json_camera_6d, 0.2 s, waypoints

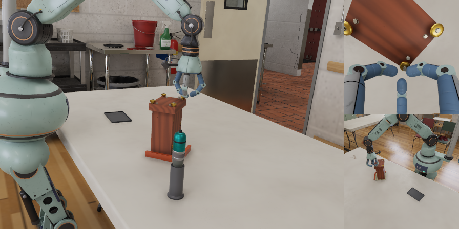R 54 -65 1198, -6 95 30, 22 -28 93, 18, tips 0 -17 132, 14 9 132, -15 9 132. Base. Camera 494, 6 -95 -29
{"arm": {"position": [0.054, -0.065, 1.198], "rotation": [-0.973, -0.128, 0.194, 0.223, -0.281, 0.933], "gripper": 0.018, "thumb": [0.000, -0.017, 0.132], "index": [0.014, 0.009, 0.132], "middle": [-0.015, 0.009, 0.132]}, "base": [0.000, 0.000, 0.000]}

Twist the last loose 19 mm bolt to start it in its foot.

{"arm": {"position": [0.049, -0.066, 1.199], "rotation": [-0.973, -0.128, 0.193, 0.222, -0.281, 0.934], "gripper": 0.018, "thumb": [0.000, -0.018, 0.133], "index": [0.015, 0.008, 0.132], "middle": [-0.015, 0.009, 0.132]}, "base": [0.000, 0.000, 0.000]}
